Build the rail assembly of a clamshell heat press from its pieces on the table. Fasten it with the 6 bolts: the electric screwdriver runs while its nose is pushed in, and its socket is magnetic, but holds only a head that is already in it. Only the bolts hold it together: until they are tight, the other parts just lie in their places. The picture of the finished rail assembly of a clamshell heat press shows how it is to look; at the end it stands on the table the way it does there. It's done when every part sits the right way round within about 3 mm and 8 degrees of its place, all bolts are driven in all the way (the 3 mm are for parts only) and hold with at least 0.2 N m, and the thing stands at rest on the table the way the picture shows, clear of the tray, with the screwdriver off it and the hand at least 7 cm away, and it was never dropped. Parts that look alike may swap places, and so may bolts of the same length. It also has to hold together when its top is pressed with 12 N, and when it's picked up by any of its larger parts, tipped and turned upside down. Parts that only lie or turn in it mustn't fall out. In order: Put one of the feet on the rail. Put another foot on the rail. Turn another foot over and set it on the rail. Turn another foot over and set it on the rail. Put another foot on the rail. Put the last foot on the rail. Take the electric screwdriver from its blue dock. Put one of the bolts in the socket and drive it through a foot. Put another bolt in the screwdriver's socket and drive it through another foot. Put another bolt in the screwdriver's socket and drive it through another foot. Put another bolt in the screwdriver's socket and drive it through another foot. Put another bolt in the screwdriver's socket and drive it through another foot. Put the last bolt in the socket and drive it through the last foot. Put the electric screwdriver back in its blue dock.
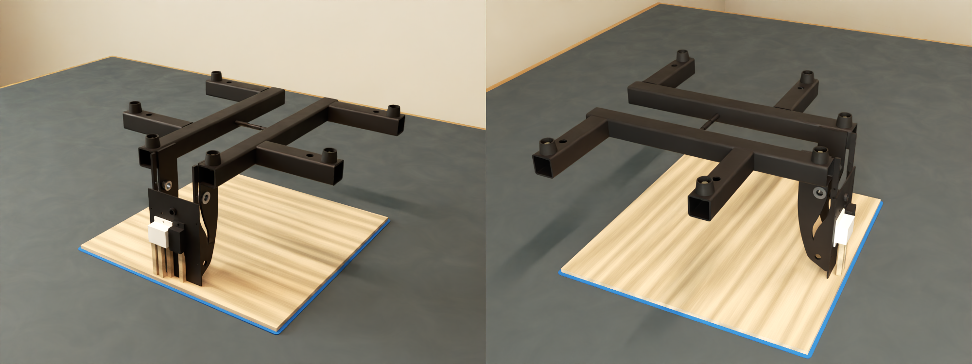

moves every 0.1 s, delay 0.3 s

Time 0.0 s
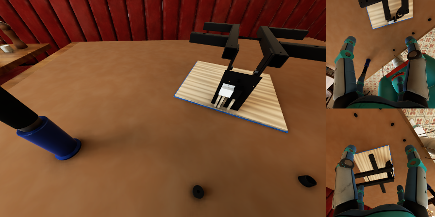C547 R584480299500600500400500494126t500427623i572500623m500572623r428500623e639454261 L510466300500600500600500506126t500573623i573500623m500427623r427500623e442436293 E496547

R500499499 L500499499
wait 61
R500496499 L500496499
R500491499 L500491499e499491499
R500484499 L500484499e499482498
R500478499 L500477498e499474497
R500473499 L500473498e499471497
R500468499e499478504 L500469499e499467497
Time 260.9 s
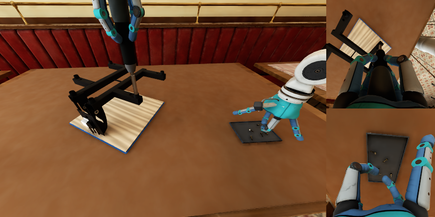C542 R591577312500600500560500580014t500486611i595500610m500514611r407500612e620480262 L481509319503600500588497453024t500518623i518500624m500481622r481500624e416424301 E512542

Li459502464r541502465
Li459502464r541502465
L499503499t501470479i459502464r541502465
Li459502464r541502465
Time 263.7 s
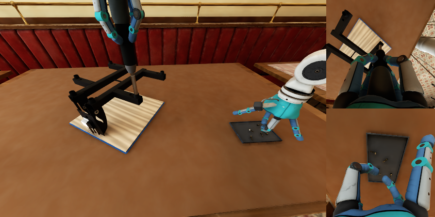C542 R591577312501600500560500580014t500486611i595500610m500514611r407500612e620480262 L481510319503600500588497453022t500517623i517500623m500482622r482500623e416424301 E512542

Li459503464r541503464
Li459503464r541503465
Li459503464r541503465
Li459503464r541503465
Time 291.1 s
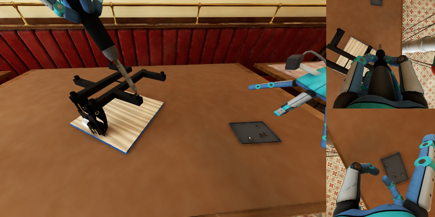C542 R581556303475597505592523531014t500487611i596500608m500514611r404500608e631468251 L464498310532595493573471438022t500517622i517500623m500482622r482500623e382431285 E512542

R513529502498519491500 L482513502502500510500i459502464m497538469r542502461
R507520500499511495500 L490513501501500507500i459502464m497538469r542502461
R503512500e494506505 L497510499i459502464m497538469r542502461
R501506499500501499500 L500505499i459502464m497538469r542502461
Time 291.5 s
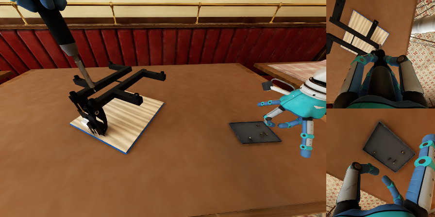C542 R592572305497600500599503484014t500487611i596500608m500514611r404500608e626476258 L451499312507600498577493437022t500517622i517500623m500482622r482500623e382429284 E512542

Li459502464m497538469r542502461
Li459502464m497538469r542502461
Li459502464m497538469r542502461
Li459502464m497538469r542502461
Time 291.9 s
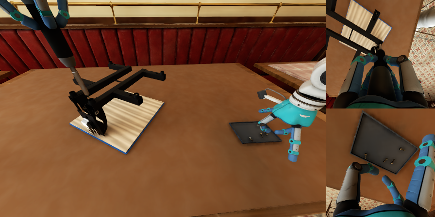C542 R593577305500600499597499477014t500487611i596500608m500514611r404500608e624477259 L449503312503600499577497437022t500517622i517500623m500482622r482500623e383430286 E512542

Li459502464m497538469r542502461
Li459502464m497538469r542502461
Li459502464m497538469r542502461
Li459502464m497538469r542502461
Li459502464m497538469r542502461
Li459502464m497538469r542502461
Li459502464m497538469r542502461
Li459502464m497538469r542502461
Li459502464m497538469r542502461
Li459502464m497538469r542502461
Li459502464m497538469r542502461
Li459502464m497538469r542502461
Li459502464m497538469r542502461
Li459502464m497538469r542502461
Li459502464m497538469r542502461
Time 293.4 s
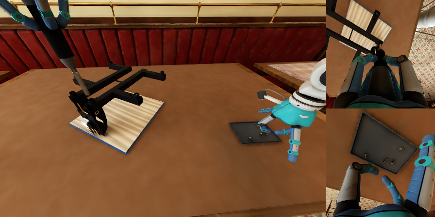C542 R593577305500600499597499478014t500487611i596500608m500514611r404500608e624477259 L449503312503600499577497437022t500517622i517500623m500482622r482500623e383430286 E512542

Li459502464m497538469r542502461
Li459502464m497538469r542502461
L500499499i459502464m497538469r542502461
L500502499i459502464m497538469r542502461
L500502499i459502464m497538469r542502461
L501501499i459502464m497538469r542502461
Li459502464m497538469r542502461
L500499498i459502464m497538469r542502461
Li459502464m497538469r542502461
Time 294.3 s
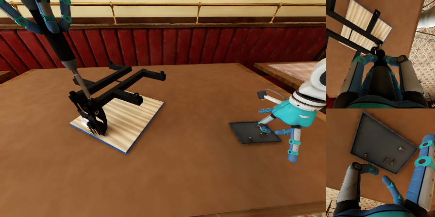C542 R593577305500600499597499478014t500487611i596500608m500514611r404500608e624477259 L449505312503600499577497437022t500517622i517500623m500482622r482500623e384430286 E512542

Li459502464m497538469r542502461
L500498500i459502464m497538469r542502461
Li459502464m497538469r542502461
L500498499i459502464m497538469r542502461
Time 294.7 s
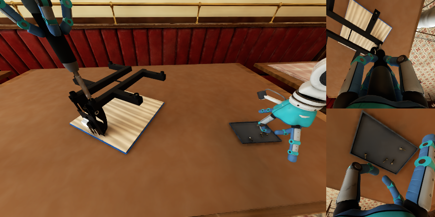C542 R593577305500600499597499478014t500487611i596500608m500514611r404500608e624477259 L449506312503600499577497437022t500517622i517500623m500482622r482500623e384430287 E512542

Li459502464m497538470r542502462
L500498498i459502464m497538469r542502461
L500499499i459502464m497538469r542502461
L500500499i459502464m497538469r542502461
L501500499i459502464m497538469r542502461
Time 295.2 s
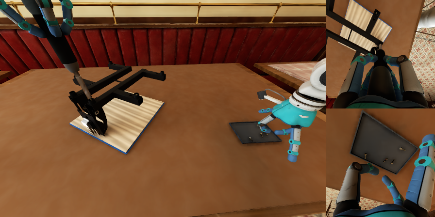C542 R593577305500600499597499478014t500487611i596500608m500514611r404500608e624477259 L449506312503600499577497437022t500517622i517500623m500482622r482500623e384431287 E512542

L501499499i459502464m497538469r542502461
L500499500i459502464m497538469r542502461
Li459502464m497538469r542502461
L500498499i459502464m497538469r542502461
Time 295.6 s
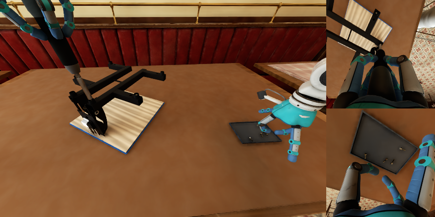C542 R593577305500600499597499478014t500487611i596500608m500514611r404500608e624477259 L450507312503600499577497437022t500517622i517500623m500482622r482500623e384431287 E512542

L501498499i459502464m497538469r542502461
L501499499i459502464m497538470r542502462
Li459502464m497538469r542502462
L500498499i459502464m496538470r542502463
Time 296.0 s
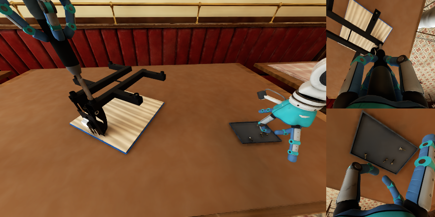C542 R593577305500600499597499478014t500487611i596500608m500514611r404500608e624477259 L450508312503600499577497437022t500517622i517500623m500482622r482500623e384431288 E512542

Li459502464m496538469r542502462
Li459502464m496538470r542502462
Li459502464m496538470r542502462
Li459502464m496538470r542502462
Li459502464m496538469r542502462
Li459502464m496538469r542502462
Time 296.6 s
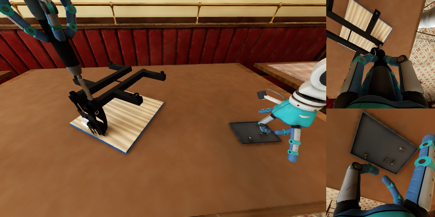C542 R593577305500600499597499478014t500487611i596500608m500514611r404500608e624477259 L450508312503600499577497437022t500517622i517500623m500482622r482500623e384431288 E512542

Li459502464m496538470r542502462
Li459502464m496538470r542502462
Li459502464m496538470r542501462
L499499499i459502464m496538469r542501462
L500501499i459502464m496538469r542501462
Li459502464m496538470r542501462
L500501499i459502464m496538470r542501463
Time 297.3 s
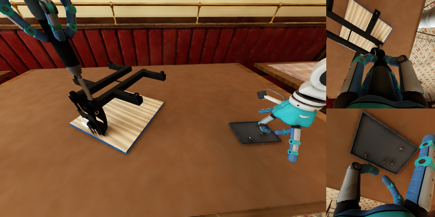C542 R593577305500600499597499478014t500487611i596500608m500514611r404500608e624477259 L450508312503600499577497437022t500517622i517500623m500482622r482500623e384431288 E512542

L499502499i459502464m496538470r542501463
Li459502464m496538470r542501463
Li459502464m496538470r542501462
L500502499i459502464m496538470r542501462
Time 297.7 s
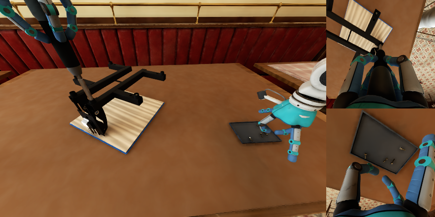C542 R593577305500600499597499478014t500487611i596500608m500514611r404500608e624477259 L450508312503600499577497437022t500517622i517500623m500482622r482500623e384431288 E512542

Li459502464m496538470r542501462
Li459502464m496538470r542501463
L500502499i459502464m496538470r542501463
Li459502464m496538470r542501463
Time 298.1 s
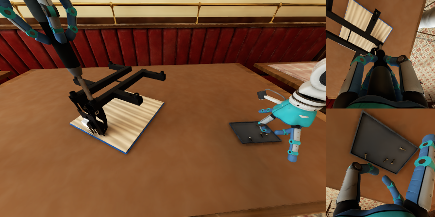C542 R593577305500600499597499478014t500487611i596500608m500514611r404500608e624477259 L450509312503600499577497437022t500517622i517500623m500482622r482500623e384431288 E512542

Li459502464m496538470r542501463
L499502499i459502464m496538470r542501463
Li459502464m496538470r542501463
Li459502465m496538470r542501463
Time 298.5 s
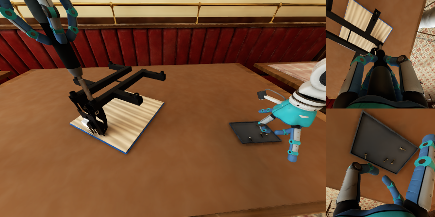C542 R593577305500600499597499478014t500487611i596500608m500514611r404500608e624477259 L450509312503600499577497437022t500517622i517500623m500482622r482500623e385432288 E512542

Li459502465m496538470r542501463
Li459502464m496538470r542501462
Li459502464m496538470r542501463e487539508
Lt499474483i463502471m496534476r538502470
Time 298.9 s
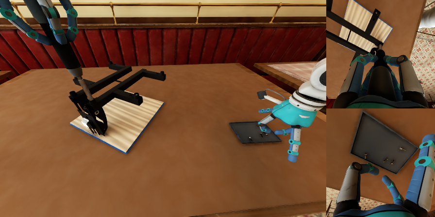C542 R593577305500600499597499478014t500487611i596500608m500514611r404500608e624477259 L450509312503600499577497437022t500517622i517500623m500482622r482500623e384432288 E512542

L497503500t499479488i469502479m495527484r532502478
L499503499500500500500t499484492i476502486m495520490r526502485
Lt499487494i480502490m495516493r522502489
Lt499489495i483502492m495513495r519502491
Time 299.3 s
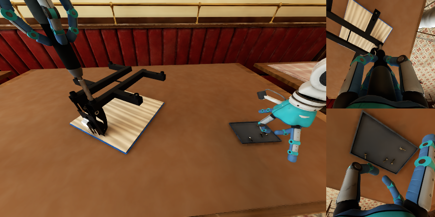C542 R593578305500600499597499478014t500487611i596500608m500514611r404500608e624477259 L450509312503600499577497437022t500517623i517500623m500482622r482500623e381441290 E512542

Lt499490496i485502493m495511496r517502492
Lt499491496i487502494m496509497r516502493
Lt499492496i488502494m496508497r514502493
Lt499492497i488502495m497508497r514502494
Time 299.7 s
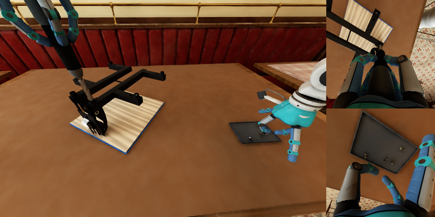C542 R593578305500600499597499478014t500487611i596500608m500514611r404500608e624477259 L450509312503600499577497437023t500518623i518500624m500481623r482500623e381441290 E512542

Lt499493497i489502495m497507497r513502494
Li489502496m497507498r513502495
Lt499490496i487502495m497509497r516502493
Lt499482490i474502484m497522488r527502483
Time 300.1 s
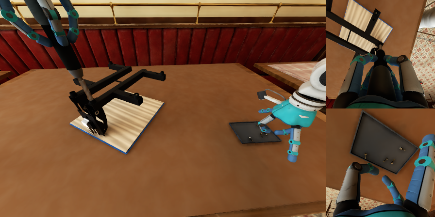C542 R593578305500600499597499478014t500487611i596500608m500514611r404500608e624477259 L450509312503600499577497436024t500518623i518500623m500481623r481500623e381441290 E512542

L499503500t499472482i462502470m497535475r539502469
Lt499469477i458502463m498540468r543501462
Lt499470477i459502463m498539468r542501462
Lt499470478i459502464m498539469r542501463
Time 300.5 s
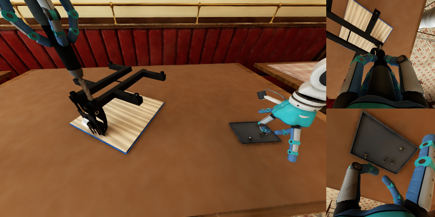C542 R593578305500600499597499478014t500487611i596500608m500514611r404500608e624477259 L450510312503600499577497436022t500517623i518500623m500481622r482500623e381441290 E512542

L499502499t499470478i459502464m498539469r542501463
L499503499t499470478i459502464m498539469r542501462
Lt499470478i459502464m498539469r542501462
Lt499470478i459502464m498539469r542501463
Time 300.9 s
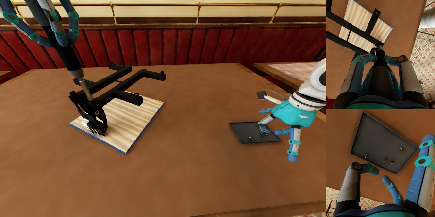C542 R593578305500600499597499478014t500487611i596500608m500514611r404500608e624477259 L450510312503600499577497436022t500517623i517500623m500482622r482500623e381441290 E512542

Lt499470478i459502464m498539469r542501463
Lt499470478i459502464m498539469r542501463
Lt499470478i459502464m498539469r542501463
Lt499470478i459502464m498539469r542501463
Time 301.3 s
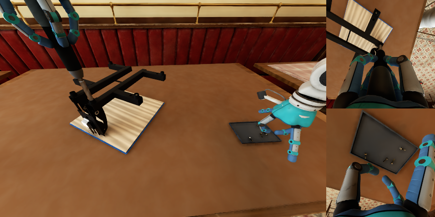C542 R593578305500600499597499478014t500487611i596500608m500514611r404500608e624477259 L450510312503600499578497437022t500517623i517500623m500482622r482500623e381442290 E512542

Lt499470478i459502464m498539469r542501463
Lt499470478i459502464m498539469r542501463
L500503499t499470478i459502464m498539469r542501463
Lt499470478i459502464m498539469r542501463e492542507
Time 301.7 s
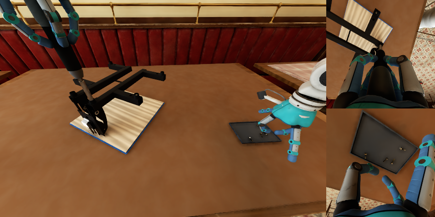C542 R593578305500600499597499478014t500487611i596500608m500514611r404500608e624477259 L450510312503600499577497437022t500517623i517500623m500482622r482500623e381442290 E512542

Lt499470478i459502464m498539469r542501464
Lt499470478i459501464m498539469r542501464
L499502500t499470478i459501464m498539469r542501463
Lt499470478i459501464m498539469r542501463
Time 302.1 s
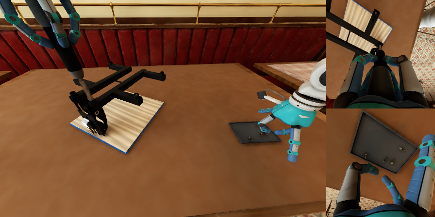C543 R591577307500600499598499478014t500487611i596500608m500514611r404500608e621477261 L448509313503600499577498437022t500517623i517500623m500482622r482500623e377450293 E512542

Lt499470478i459501464m498539469r542501464
L499503500t499470478i459501464m498539469r542501464
Lt499470478i459501464m498539468r542501463
Lt499470478i459501464m498539469r542501464
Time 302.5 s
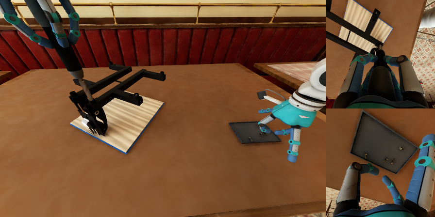C543 R591577307500600499598499478014t500487611i596500608m500514611r404500608e622477261 L448509313503600499578497437022t500517623i517500623m500482622r482500623e377451293 E512542

Lt499470478i459501464m498539469r542501464
Lt499470478i459501464m498539469r542501464
Lt499470478i459501464m498539468r542501463
Lt499470478i459501464m498539468r542501463
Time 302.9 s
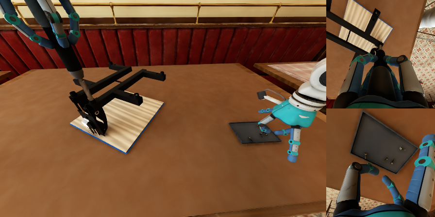C542 R593578305500600499597499478014t500487611i596500608m500514611r404500608e624478259 L450510312503600499577497436022t500517623i517500623m500482622r482500623e379452292 E512542

Lt499470478i459501464m498539469r542501464
Lt499470478i459501464m498539469r542501464
Lt499470478i459501464m498539469r542501464
Lt499470478i459501464m498539468r542501463
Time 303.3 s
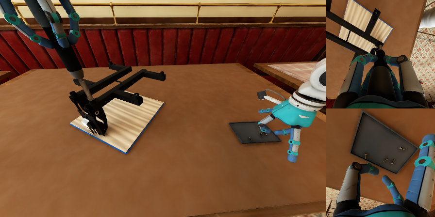C542 R593578305500600499597499478014t500487611i596500608m500514611r404500608e624478259 L450510312503600499577497436022t500517623i517500623m500482622r482500623e379452292 E512542

Lt499470478i459501464m498539468r542501463
Lt499470478i459501464m498539469r542501464
Lt499470478i459501464m498539469r542501464
Lt499470478i459501464m498539469r542501464
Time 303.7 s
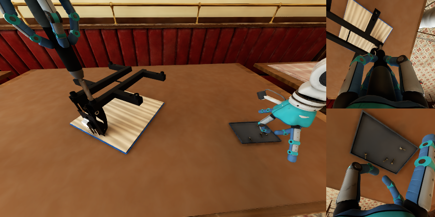C542 R593578305500600499597499478014t500487611i596500608m500514611r404500608e624478259 L450510312503600499577497436022t500517623i517500623m500482622r482500623e379452292 E512542

Lt499470478i459501464m498539468r542501463
Lt499470478i459501464m498539468r542501463
Lt499470478i459501465m498539469r542501464
Lt499470478i459501464m498539468r542501464
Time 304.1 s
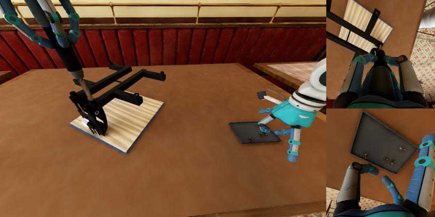C542 R593578305500600499597499478014t500487611i596500608m500514611r404500608e624478259 L450510312503600499577497436022t500517623i517500623m500482622r482500623e379452292 E512542

Lt499470478i459501465m498539469r542501464
Lt499470478i459501465m498539469r542501464
Lt499470478i459501465m498539469r542501464
Lt499470478i459501465m498539469r542501464
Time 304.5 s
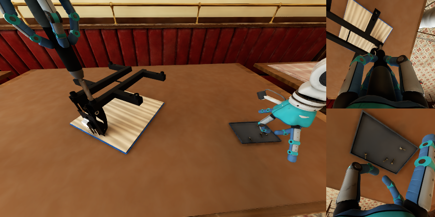C542 R593578305500600499597499478014t500487611i596500608m500514611r404500608e624478259 L450510312503600499577497436022t500517623i517500623m500482622r482500623e379452292 E512542

Lt499470478i459501465m498539469r542501464
Lt499470478i459501465m498539469r542501464
Lt499470478i459501465m498539469r542501464
Lt499470478i459501465m498539469r542501464
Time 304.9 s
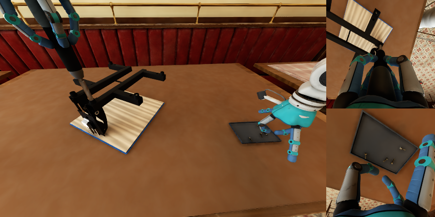C542 R593578305500600499597499478014t500487611i596500608m500514611r404500608e624478259 L450510312503600499577497436022t500517623i517500623m500482622r482500623e379452292 E512542

Lt499470478i459501465m498539469r542501464
Lt499470478i459501465m498539469r542501464
Lt499470478i459501465m498539469r542501464
Lt499470478i459501465m498539469r542501464
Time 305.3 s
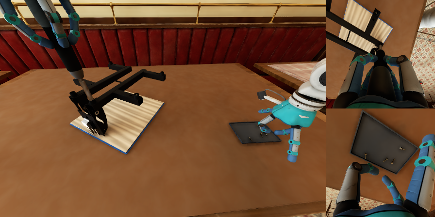C542 R593578305500600499597499478014t500487611i596500608m500514611r404500608e624478259 L450510312503600499577497436022t500517623i517500623m500482622r482500623e379452292 E512542

Lt499470478i459501465m498539469r542501464
Lt499470478i459501465m498539469r542501464
Lt499470478i459501465m498539469r542501464
Lt499470478i459501465m498539469r542501464
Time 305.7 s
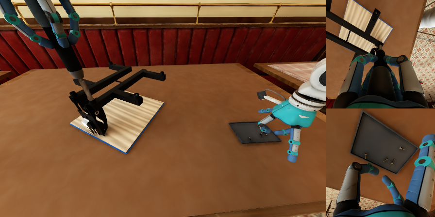C542 R593578305500600499597499478014t500487611i596500608m500514611r404500608e624478259 L450510312503600499577497436022t500517623i517500623m500482622r482500623e379452292 E512542

Lt499470478i459501465m498539469r542501464
Lt499470478i459501465m498539469r542501464
Lt499470478i459501465m498539469r542501464
Lt499470478i459501465m498539469r542501464
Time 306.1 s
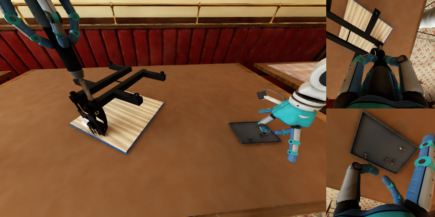C542 R593578305500600499597499478014t500487611i596500608m500514611r404500608e624478259 L450510312503600499577497436022t500517623i517500623m500482622r482500623e379452292 E512542

Lt499470478i459501465m498539469r542501464
Lt499470478i459501465m498539469r542501464
Lt499470478i459501465m498539469r542501464
Lt499470478i459501465m498539469r542501464
